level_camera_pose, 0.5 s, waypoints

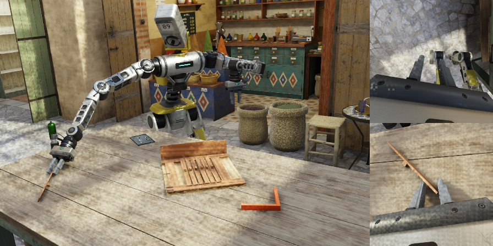R -634 660 1465, -35 57 -74, -90 0 43, 27. L 261 525 1993, 1 100 -1, -95 0 -32, 32. Base. Camera 677, -2 30 95, 100 6 0
R341665616465557426410500543027 L565631748501600499405500468032 B500500500

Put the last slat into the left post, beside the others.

R341665616465557426410500543014
